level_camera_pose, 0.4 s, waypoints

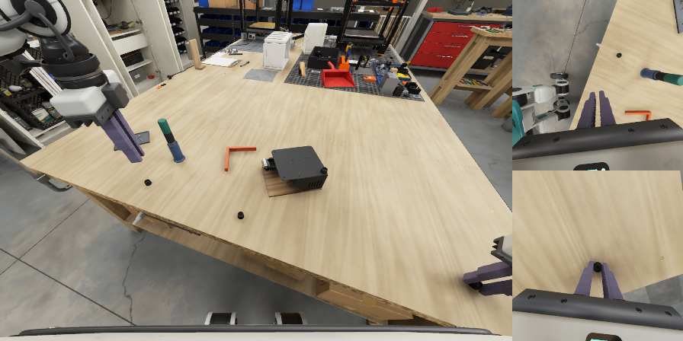R 541 494 73, 1 100 0, 65 -1 -76, 20. L -290 281 304, 0 100 -1, -18 1 98, 10. Base. Head 0 48. Camera 513, 0 74 67, 100 0 0
R635623268501600500565499424020 L427570326500600499482501598010 B500500500 E500500

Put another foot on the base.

R631608271500600500566500425000 L428570326500600499481501598010 B499500500
